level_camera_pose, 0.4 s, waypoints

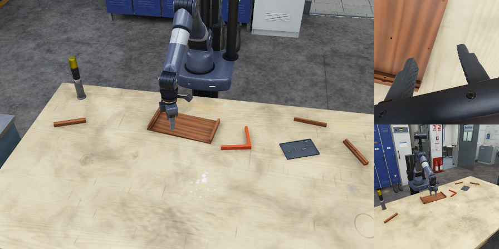R -98 1171 1321, -1 100 0, 26 0 -96, 56. Base. Camera 1256, -1 67 74, 100 2 0
R475793580499600500526500404056 B500500500

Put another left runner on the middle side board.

R474792580500600500524500403056
